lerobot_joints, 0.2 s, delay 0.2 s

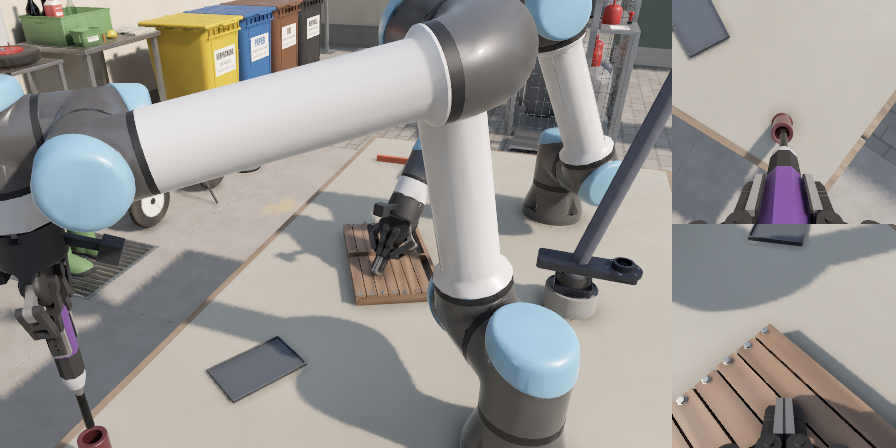R joints 33 25 133 192 68 -30, 383 60 812, 22 59 -78, 94 -34 1, 0. L joints -39 13 87 98 91 -5, 588 673 1029, -4 -1 -100, -55 83 1, 27. Camera 72 1046 1454, 34 -82 -47, -93 -38 -2
{"right_j1.pos": 33.3, "right_j2.pos": 25.3, "right_j3.pos": 133.1, "right_j4.pos": 192.0, "right_j5.pos": 68.0, "right_j6.pos": -30.5, "right_grip.pos": 0, "left_j1.pos": -38.6, "left_j2.pos": 12.6, "left_j3.pos": 87.0, "left_j4.pos": 97.6, "left_j5.pos": 90.9, "left_j6.pos": -5.0, "left_grip.pos": 32}

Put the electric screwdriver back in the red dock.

{"right_j1.pos": 33.7, "right_j2.pos": 27.7, "right_j3.pos": 132.6, "right_j4.pos": 192.4, "right_j5.pos": 68.8, "right_j6.pos": -30.2, "right_grip.pos": 0, "left_j1.pos": -38.5, "left_j2.pos": 12.6, "left_j3.pos": 86.9, "left_j4.pos": 97.5, "left_j5.pos": 90.9, "left_j6.pos": -5.0, "left_grip.pos": 21}
